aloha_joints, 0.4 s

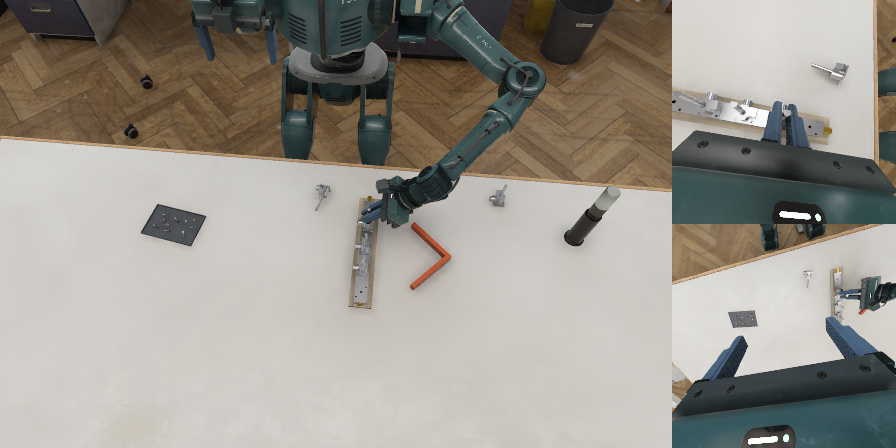R joints 127 26 -84 82 -57 115 -114, 402 -110 483, -1 0 -100, 0 100 0, 110. L joints 71 52 -90 92 117 -51 -67, 479 141 83, 1 -68 -73, -100 -1 -1, 8. Torso joints 363. Base. Camera 1078 169 1035, -51 -9 -86, -12 99 -3
[1.246, 0.905, -1.570, 1.605, 2.049, -0.894, -1.174, 0.07, 2.225, 0.454, -1.463, 1.437, -0.992, 2.004, -1.990, 1.00, 0.363, 0.000, 0.000, 0.000]

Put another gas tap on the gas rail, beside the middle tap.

[1.226, 0.896, -1.569, 1.589, 2.047, -0.886, -1.192, 0.00, 2.225, 0.453, -1.463, 1.437, -0.992, 2.004, -1.990, 1.00, 0.363, 0.000, 0.000, 0.000]
